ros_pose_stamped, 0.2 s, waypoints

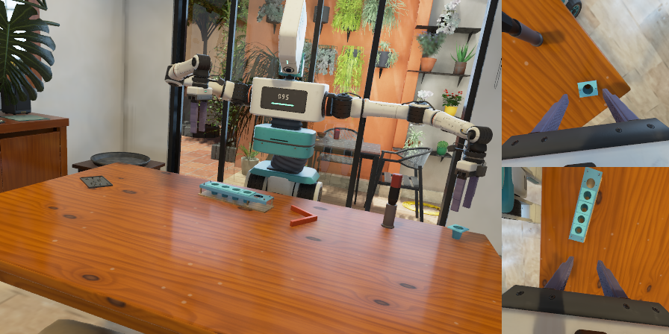R 401 -270 278, 1 1 -100, 100 0 1, 58. L 266 735 125, 0 -1 -100, -84 54 -1, 84. Base. Camera 1725 430 500, -92 -32 -23, -35 93 10
right_pose: {position: {x: 0.4006, y: -0.2697, z: 0.2780}, orientation: {x: 0.706, y: 0.708, z: 0.004, w: 0.000}}
right_gripper: {position: 0.0580}
left_pose: {position: {x: 0.2662, y: 0.7346, z: 0.1246}, orientation: {x: 0.481, y: -0.877, z: 0.005, w: 0.001}}
left_gripper: {position: 0.0844}
base: {forward: 0.0000, left: 0.0000, turn_left: 0.000}

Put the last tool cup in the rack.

right_pose: {position: {x: 0.4005, y: -0.2699, z: 0.2780}, orientation: {x: 0.706, y: 0.708, z: 0.004, w: 0.000}}
left_pose: {position: {x: 0.2655, y: 0.7415, z: 0.1166}, orientation: {x: 0.480, y: -0.877, z: 0.003, w: -0.002}}
base: {forward: 0.0001, left: 0.0000, turn_left: 0.000}
